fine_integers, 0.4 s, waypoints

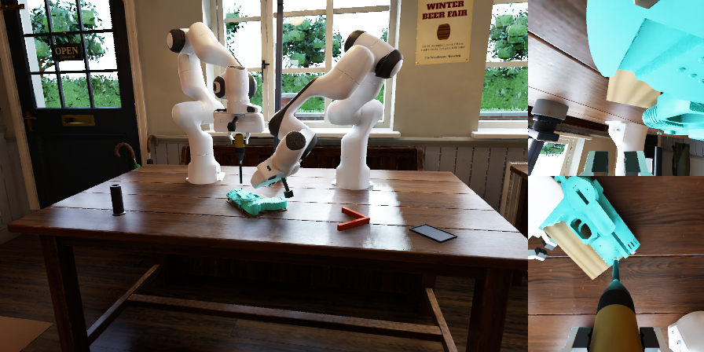R 330 -88 247, 1 0 -100, -1 -100 0, 36. L 365 42 91, -59 -42 -69, 69 -70 -16, 12. Camera 1712 312 474, -95 -21 -25, -21 98 -2
33017,-8833,24717,31375,-206,106,3649,36511,4234,9081,25047,11348,-11634,1195

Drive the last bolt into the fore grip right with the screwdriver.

33014,-8836,24818,31376,-207,106,2643,36503,4207,9064,25048,11347,-11634,1195
